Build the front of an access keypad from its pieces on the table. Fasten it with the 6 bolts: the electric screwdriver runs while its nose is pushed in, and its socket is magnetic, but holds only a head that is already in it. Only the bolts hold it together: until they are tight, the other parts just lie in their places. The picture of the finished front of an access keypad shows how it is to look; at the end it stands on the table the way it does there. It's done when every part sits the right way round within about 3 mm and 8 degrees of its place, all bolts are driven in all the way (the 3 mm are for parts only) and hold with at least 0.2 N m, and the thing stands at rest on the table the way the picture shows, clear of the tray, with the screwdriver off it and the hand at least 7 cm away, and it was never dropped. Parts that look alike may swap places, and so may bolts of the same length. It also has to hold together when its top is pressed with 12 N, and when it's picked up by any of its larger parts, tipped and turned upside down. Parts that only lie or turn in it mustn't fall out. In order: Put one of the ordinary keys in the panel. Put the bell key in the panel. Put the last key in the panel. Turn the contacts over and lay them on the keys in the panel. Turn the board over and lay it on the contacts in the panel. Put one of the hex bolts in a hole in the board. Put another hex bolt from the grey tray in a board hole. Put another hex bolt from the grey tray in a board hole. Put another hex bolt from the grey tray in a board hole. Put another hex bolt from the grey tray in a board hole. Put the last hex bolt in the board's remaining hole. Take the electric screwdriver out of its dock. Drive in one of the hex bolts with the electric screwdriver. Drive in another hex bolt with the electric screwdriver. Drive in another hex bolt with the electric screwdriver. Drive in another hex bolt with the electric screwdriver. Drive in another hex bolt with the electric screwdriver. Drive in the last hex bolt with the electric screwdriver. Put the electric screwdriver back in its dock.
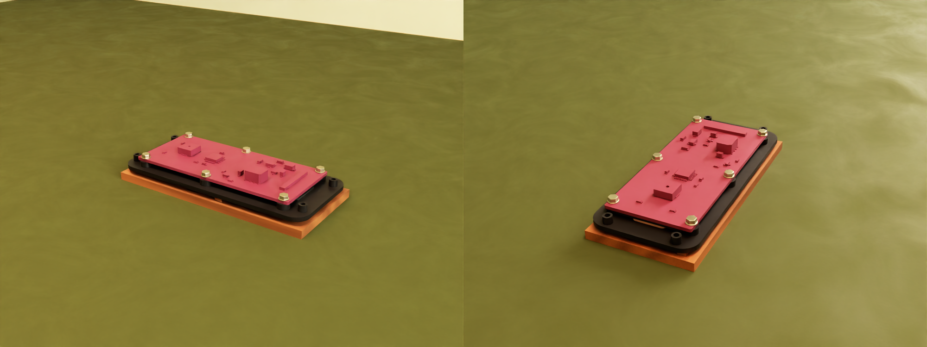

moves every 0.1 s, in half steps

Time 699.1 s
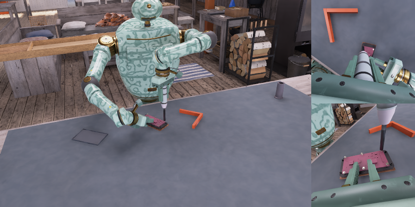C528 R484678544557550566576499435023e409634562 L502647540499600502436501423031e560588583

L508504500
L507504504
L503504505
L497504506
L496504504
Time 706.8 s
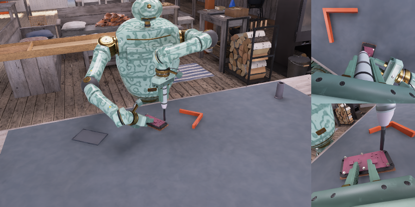C528 R484678544557550566576499435023e409634562 L502648541499600500436499423031e561587584

L500512497
hold
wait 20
L501510499
hold
L501512499
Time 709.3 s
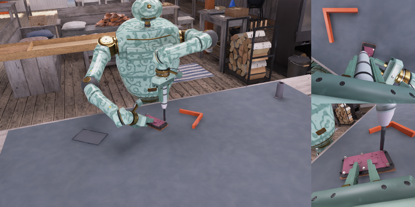C528 R484678544557550566576499435023e409634562 L502648541499600500436499423031e561587584

L501514499
L503516500
L506516503
L505516507
L499516510
L493516507
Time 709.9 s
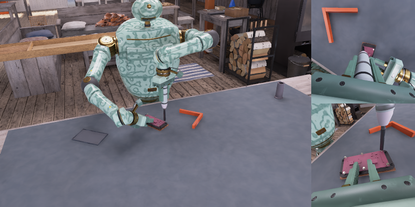C528 R484678544557550566576499435023e409634562 L502648542498600498436497423031e563587584

L487516502
L487516494
L491516486
L498516485
R497516497 L505514486
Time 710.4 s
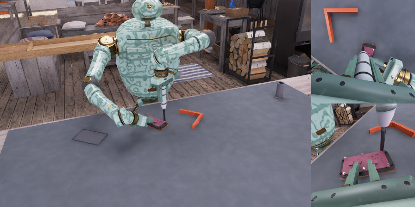C528 R484678544556550566576499435023e409634562 L501648540502600502436502423031e558586583

L512514489
L515514495
L514516502
L510516509
L502516513
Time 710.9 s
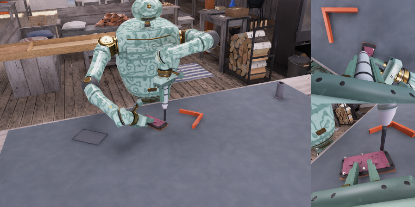C528 R484678544557550566576499435023e409634562 L503648541496600499436497423031e563588584

L495516512
R494518497 L490516505
L491516498
L497516495
L503516494
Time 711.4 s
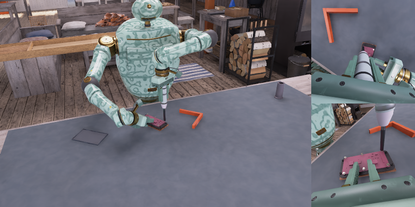C528 R484678544557549566576499435023e409634562 L501648541500600499436499423031e561587584

hold
L501516496
hold
hold
hold
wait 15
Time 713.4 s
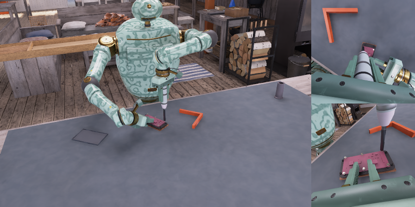C528 R484678544557550566576499435023e409634562 L502648541499600500436500423031e561587584

Le500502500
hold
hold
hold
hold
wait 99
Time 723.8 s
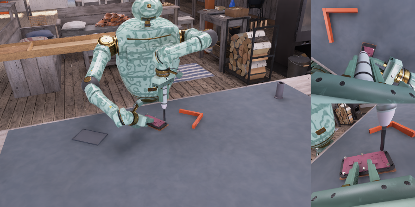C528 R484678544557550566576499435023e409634562 L502648541499600500436499423031e560586584

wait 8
L501514499
L501510499
L501506499
L501502499
R496516499 L501500499
L501498499
L501498499
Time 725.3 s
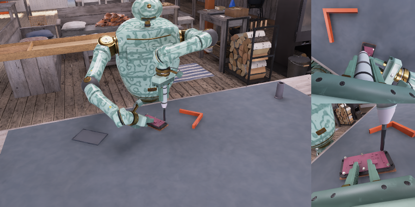C528 R484678544557550566576499435023e409634562 L502647541499600500436499423031e561586584

hold
hold
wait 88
L500498500
L500496500
hold
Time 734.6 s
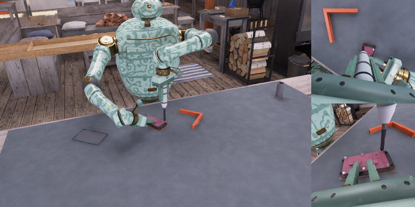C528 R484678544557549566576499435023e409634562 L502646541499600500436499423031e561585584

L499496499
hold
hold
hold
hold
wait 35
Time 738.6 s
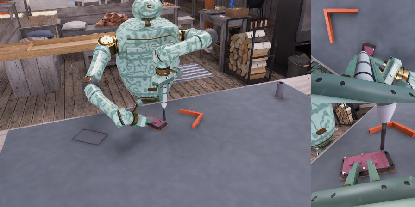C528 R484678544557550566576499435023e409634562 L502646541499600500436499423031e560585584

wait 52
L500498500
L499494501
L497490503
L493492505
L493494505
hold
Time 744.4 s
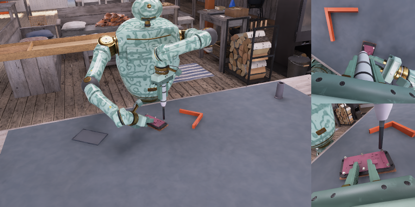C528 R484678544557550566576499435023e409634562 L501645542499600500436499423031e560584584

L499498501
hold
hold
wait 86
L500500497
L503500494
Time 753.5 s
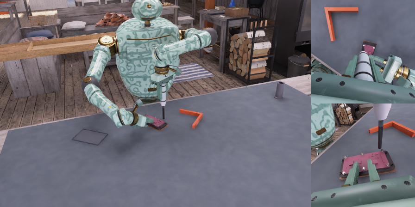C528 R484678544557550566576499435023e409634562 L500645542499600500436499423031e560584584

L504500493
L504502493
L504504496
L503504497
L501504499
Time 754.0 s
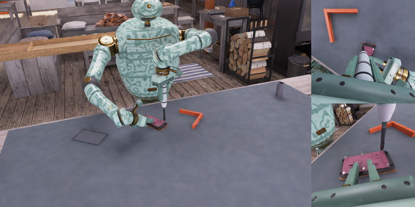C528 R484678544557550566576499435023e409634562 L502646540499600500436499423031e560585584

L500502497
hold
hold
hold
hold
hold
hold
L500498500
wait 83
L499500501
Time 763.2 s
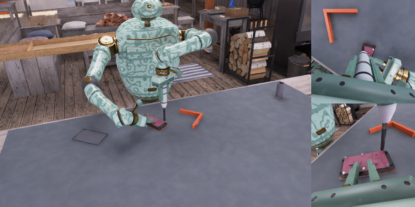C528 R484678544557550566576499435023e409634562 L502646540499600500436499423031e560585584

hold
L500502500
hold
L501502499
hold
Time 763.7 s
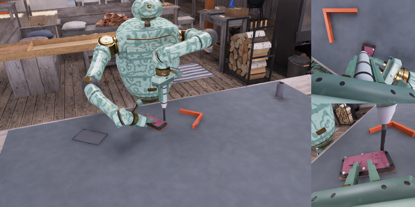C528 R484678544557550566576499435023e409634562 L501647540499600500436499423031e560585584

L500502500
hold
hold
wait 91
L500504497
hold
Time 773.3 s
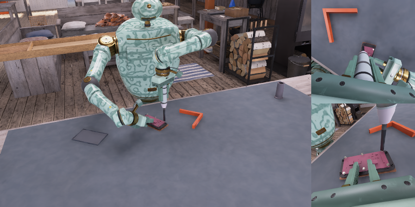C528 R484678544557550566576499435023e409634562 L501647540499600500436499423031e560586584

hold
hold
L499502499
hold
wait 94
L500504497
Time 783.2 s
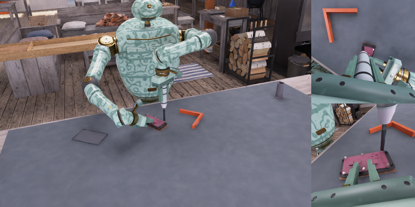C528 R484678544557550566576499435023e409634562 L501647540499600500436500423031e560585584

hold
L498504496499500501500
hold
L498502496497500503500
hold
L498502496496500504500
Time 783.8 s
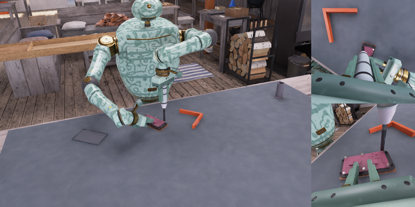C528 R484678544557550566576499435023e409634562 L501647540499600500436499423031e560586584

hold
hold
hold
hold
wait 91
L500502497499500501500
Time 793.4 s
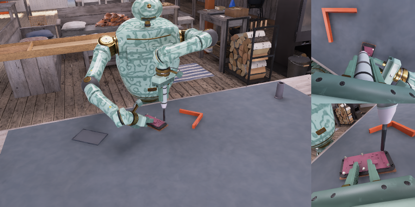C528 R483678544557550566576499435023e409634562 L501647540498600499436498423031e561586584

L501502501
L502502504496500502500
L503502505495500503500
L503504505495500503500
L503504505495500503500
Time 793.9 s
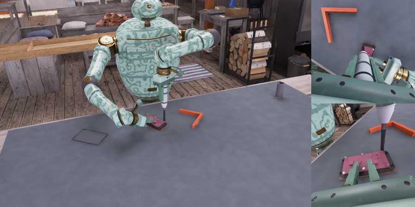C528 R483678544557550566576499435023e409634562 L502647542496600496436494423031e564586585

L503504505495500503500
L503504505495502503500
L503504505495500503500
L503504503
hold
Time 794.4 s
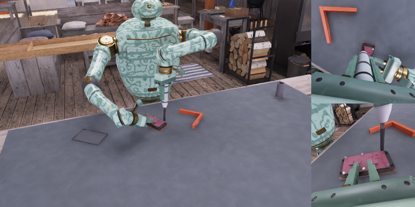C528 R483678544557550566576499435023e409634562 L503647543494599490436489424031e568586586

hold
hold
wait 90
L500506500
L499508499
hold
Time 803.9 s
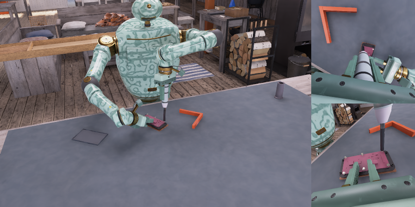C528 R483678544557550566576499435023e409634562 L503647543494599490437489424031e568587586

L501508499
L501510499
L500510500
L500508500
L500508500
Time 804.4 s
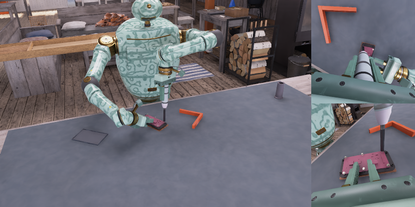C528 R483678544557550566576499435023e409634562 L503648543494599490437488424031e568587586

hold
hold
hold
hold
hold
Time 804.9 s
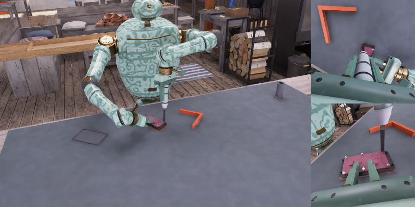C528 R483678544557550566576499435023e409634562 L503648543494599490437488423031e569587586

hold
hold
hold
hold
hold
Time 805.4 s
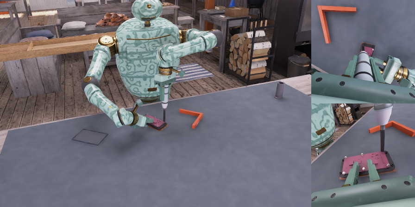C528 R483678544557550566576499435023e409634562 L503648543494599490437488424031e568587586

hold
hold
hold
hold
hold
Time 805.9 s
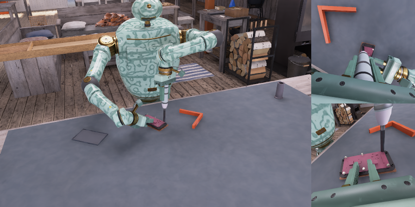C528 R483678544557550566576499435023e409634562 L503648543493599490437488424031e568587586

hold
hold
hold
hold
hold
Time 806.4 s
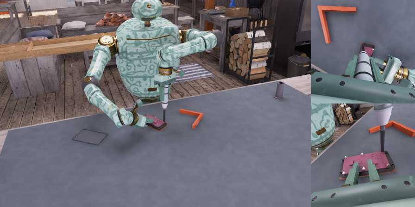C528 R483678544557550566576499435023e409634562 L503648543494599490437488424031e568587586

hold
hold
hold
hold
hold
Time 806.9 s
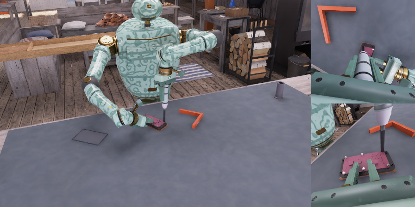C528 R483678544557550566576499435023e409634562 L503648543494599490437488424031e568587586

hold
hold
hold
hold
hold
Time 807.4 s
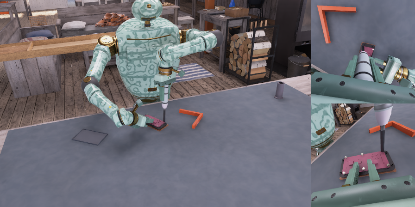C528 R483678544557550566576499435023e409634562 L503648543494599490437488424031e568587586

hold
hold
hold
hold
hold
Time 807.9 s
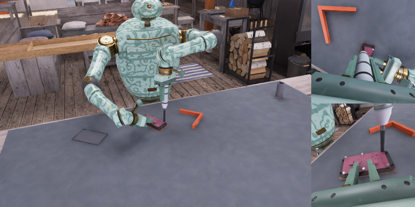C528 R483678544557550566576499435023e409634562 L503648543494599490437488424031e568587586

hold
hold
hold
hold
hold
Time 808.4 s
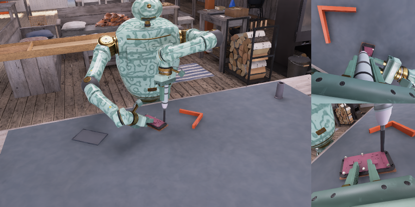C528 R483678544557550566576499435023e409634562 L503648543494599490437488424031e568587586

hold
hold
hold
hold
hold
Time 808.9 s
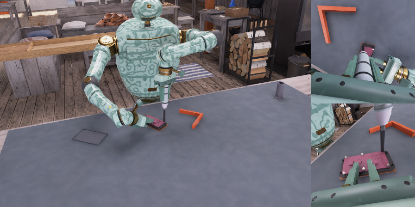C528 R483678544557550566576499435023e409634562 L503648543494599490437488424031e568587586

hold
hold
hold
hold
hold
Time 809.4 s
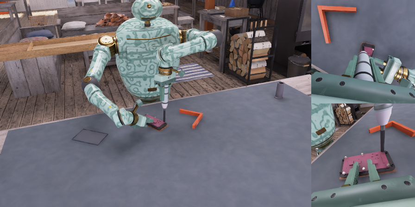C528 R483678544557550566576499435023e409634562 L503648543494599490437488424031e568587586

hold
hold
hold
hold
hold
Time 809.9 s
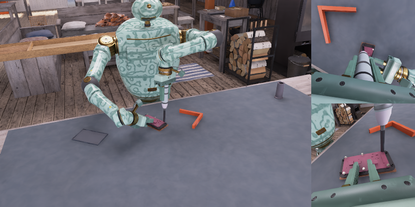C528 R483678544557550566576499435023e409634562 L503648543494599490437488424031e568587586

hold
hold
hold
hold
hold
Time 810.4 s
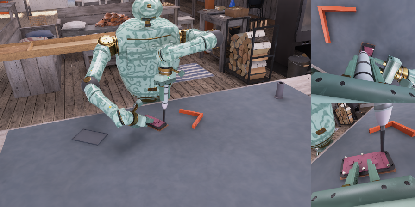C528 R483678544557550566576499435023e409634562 L503648543494599490437488424031e568587586

hold
hold
hold
hold
hold
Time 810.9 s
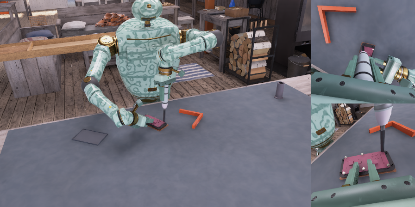C528 R483678544557550566576499435023e409634562 L503648543494599490437488424031e568587586

hold
hold
hold
hold
hold
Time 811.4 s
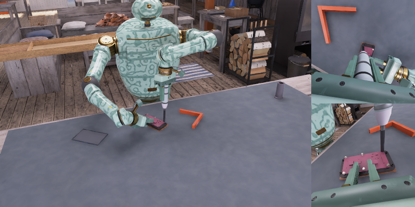C528 R483678544557550566576499435023e409634562 L503648543494599490437488424031e568587586

hold
hold
hold
hold
hold
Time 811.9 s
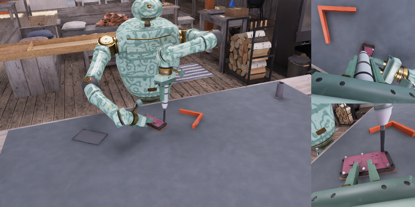C528 R483678544557550566576499435023e409634562 L503648543494599490437488424031e568587586

hold
hold
hold
hold
hold
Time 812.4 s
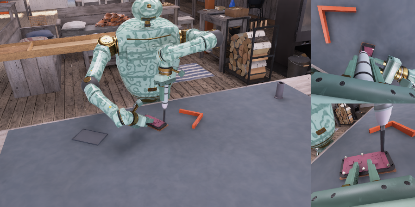C528 R483678544557550566576499435023e409634562 L503648543494599490437488424031e568587586

hold
hold
hold
hold
hold
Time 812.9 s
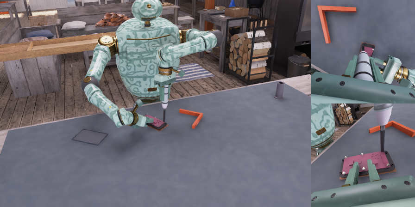C528 R483678544557550566576499435023e409634562 L503648543494599490437488424031e568587586

hold
hold
hold
hold
hold
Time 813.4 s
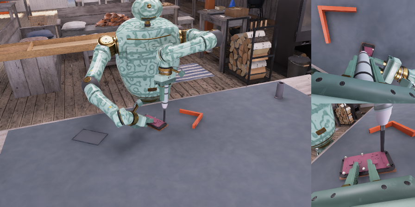C528 R483678544557550566576499435023e409634562 L503648543494599490437488424031e568587586

hold
hold
hold
hold
hold
